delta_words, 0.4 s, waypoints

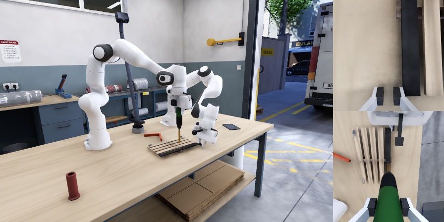R 71 287 1158, -1 100 -1, 55 0 -84, 37. L 220 530 1214, -33 92 -21, -54 0 84, 15. Camera 1316, -1 23 97, 100 3 0

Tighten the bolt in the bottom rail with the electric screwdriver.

R right 6 down 23 away 3 tipaway 0 close 37 L right 0
